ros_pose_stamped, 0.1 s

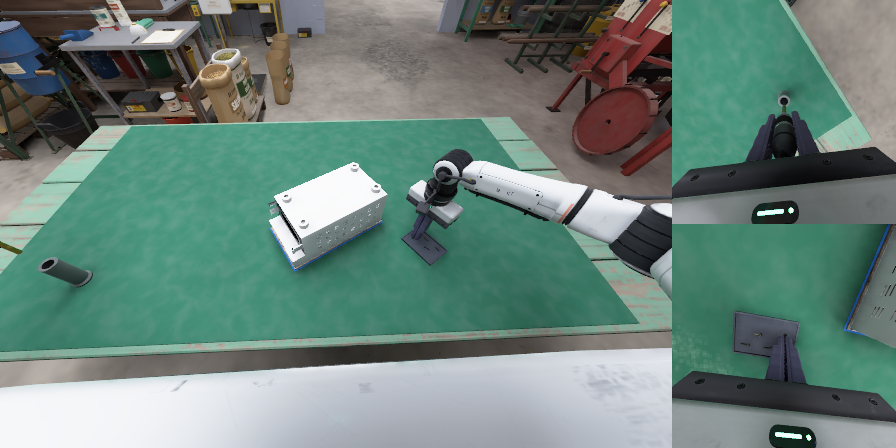R 505 -271 15, 0 0 -100, 82 58 0, 2. L 416 679 256, 0 0 -100, -86 51 0, 30. Base. Camera 143 -3 589, 58 -3 -81, -5 -100 0
right_pose: {position: {x: 0.5054, y: -0.2708, z: 0.0150}, orientation: {x: -0.460, y: -0.888, z: 0.000, w: 0.001}}
right_gripper: {position: 0.0016}
left_pose: {position: {x: 0.4161, y: 0.6789, z: 0.2557}, orientation: {x: -0.496, y: 0.868, z: -0.001, w: 0.000}}
left_gripper: {position: 0.0297}
base: {forward: 0.0000, left: 0.0000, turn_left: 0.000}

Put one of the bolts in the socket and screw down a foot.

right_pose: {position: {x: 0.5053, y: -0.2710, z: 0.0130}, orientation: {x: -0.460, y: -0.888, z: 0.000, w: 0.001}}
right_gripper: {position: 0.0000}
left_pose: {position: {x: 0.4161, y: 0.6787, z: 0.2566}, orientation: {x: -0.496, y: 0.868, z: -0.001, w: 0.000}}
left_gripper: {position: 0.0000}
